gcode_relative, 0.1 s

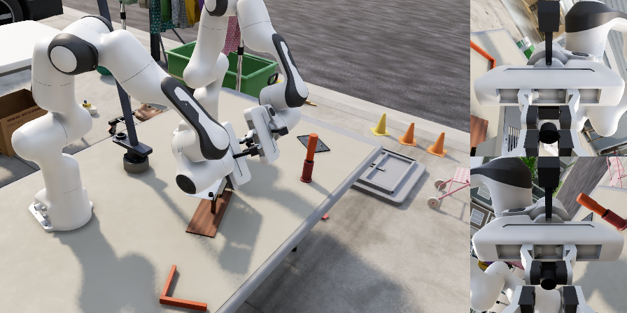R 489 29 281, 0 100 0, 50 0 -86, 22. L 490 64 282, 0 -100 0, -50 0 86, 15. Camera 1164 -1007 1012, -48 70 -53, 80 59 6

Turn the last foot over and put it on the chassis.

T1 G91 G1 X0.5 Y1.3 Z-0.4
T2 G91 G1 X0.0 Y0.0 Z0.0 A0.0 B0.0 C0.0 S0.2
